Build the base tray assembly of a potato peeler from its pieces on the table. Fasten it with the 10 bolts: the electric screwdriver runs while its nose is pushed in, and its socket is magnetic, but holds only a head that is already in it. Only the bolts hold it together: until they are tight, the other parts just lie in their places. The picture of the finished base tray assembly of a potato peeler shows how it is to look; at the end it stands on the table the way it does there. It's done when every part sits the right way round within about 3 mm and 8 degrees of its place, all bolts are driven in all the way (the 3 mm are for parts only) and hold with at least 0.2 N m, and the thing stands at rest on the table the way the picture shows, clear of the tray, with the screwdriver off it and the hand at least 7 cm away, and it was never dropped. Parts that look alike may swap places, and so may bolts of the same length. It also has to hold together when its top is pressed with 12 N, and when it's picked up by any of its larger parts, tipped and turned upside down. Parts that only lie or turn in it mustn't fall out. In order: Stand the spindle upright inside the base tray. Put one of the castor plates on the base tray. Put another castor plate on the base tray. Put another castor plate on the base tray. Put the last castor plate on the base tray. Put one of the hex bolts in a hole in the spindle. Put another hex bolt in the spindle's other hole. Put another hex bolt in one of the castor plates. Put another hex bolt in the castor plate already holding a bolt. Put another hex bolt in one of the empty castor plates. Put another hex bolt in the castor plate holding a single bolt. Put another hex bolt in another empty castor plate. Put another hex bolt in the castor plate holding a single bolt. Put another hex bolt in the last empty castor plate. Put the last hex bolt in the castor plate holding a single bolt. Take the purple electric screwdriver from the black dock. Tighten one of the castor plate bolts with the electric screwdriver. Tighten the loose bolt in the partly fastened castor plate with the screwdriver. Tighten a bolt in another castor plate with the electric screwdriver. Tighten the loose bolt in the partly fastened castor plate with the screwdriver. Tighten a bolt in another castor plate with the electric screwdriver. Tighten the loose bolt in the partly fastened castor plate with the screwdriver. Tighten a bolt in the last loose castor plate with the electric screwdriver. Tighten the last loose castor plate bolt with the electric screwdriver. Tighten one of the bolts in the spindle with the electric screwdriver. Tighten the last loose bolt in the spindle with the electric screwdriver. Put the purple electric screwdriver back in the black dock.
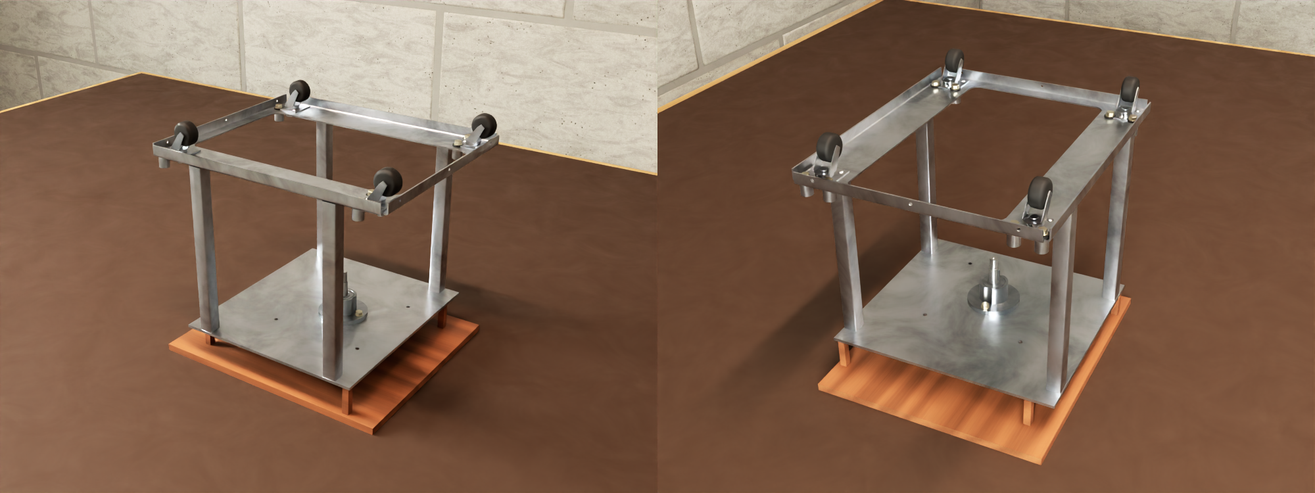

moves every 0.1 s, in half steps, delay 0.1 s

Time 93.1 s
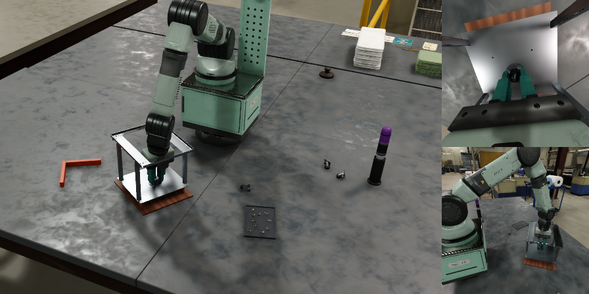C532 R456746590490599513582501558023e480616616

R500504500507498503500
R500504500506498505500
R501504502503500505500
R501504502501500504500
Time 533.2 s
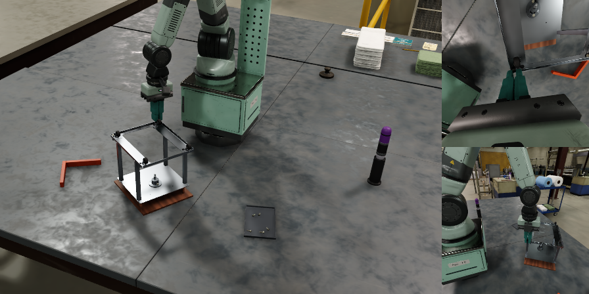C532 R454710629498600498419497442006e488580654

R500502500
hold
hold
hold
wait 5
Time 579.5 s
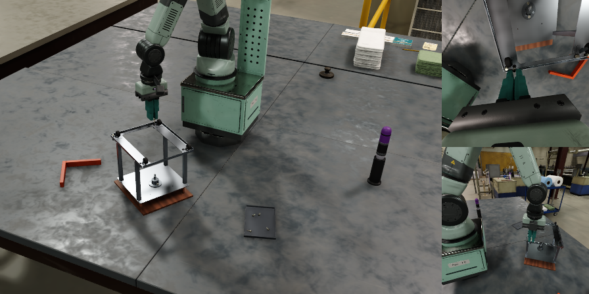C532 R451707626500600500419500442006e489581652

R500510500
R500506500
R500504500
hold
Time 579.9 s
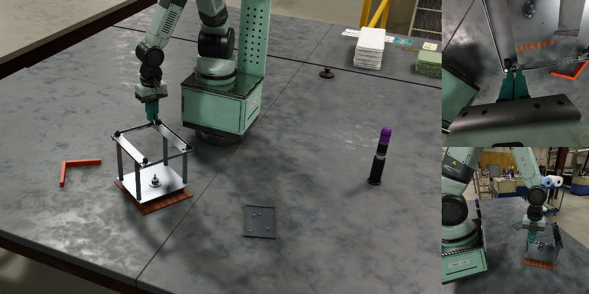C532 R451709626500600501419501442006e488582650

R500502500
R500502500
hold
R500502500
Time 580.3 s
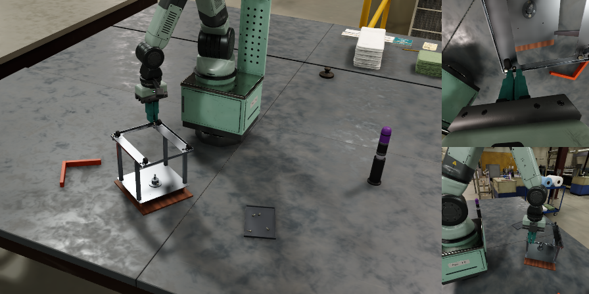C532 R451709626500600501419501442006e487582650

hold
R500502500
R500502500
hold
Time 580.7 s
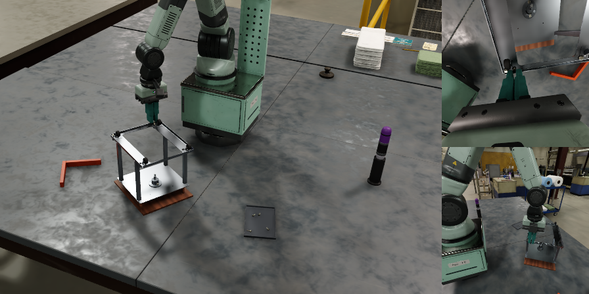C532 R451710626500600501419501442006e487582650

R500502500
hold
R500502500
hold
hold
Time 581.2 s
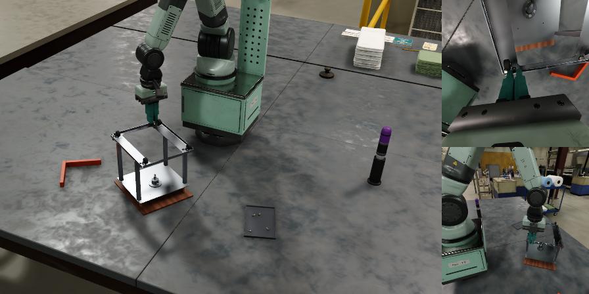C532 R451710626500600501419501442006e487582649

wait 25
R500500500500500500504
hold
hold
hold
hold
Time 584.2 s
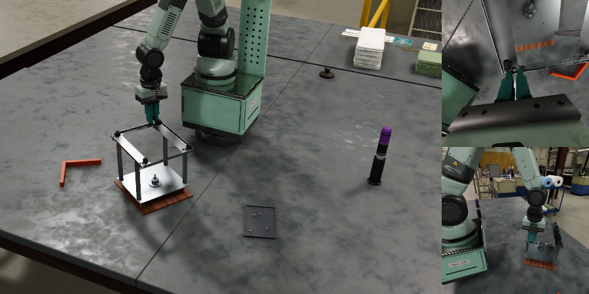C532 R451710626500600501419501442010e487582649

hold
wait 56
R500496500
R500484500
R500478500
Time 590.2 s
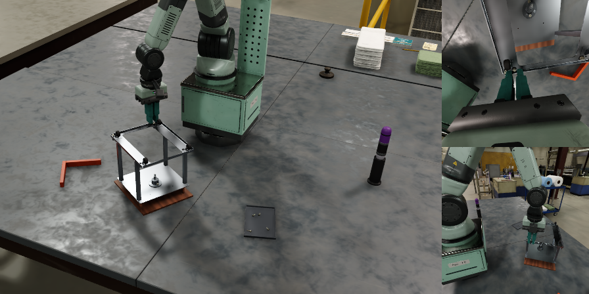C532 R451710626500600501419501442010e487582649

R500484500
hold
hold
hold
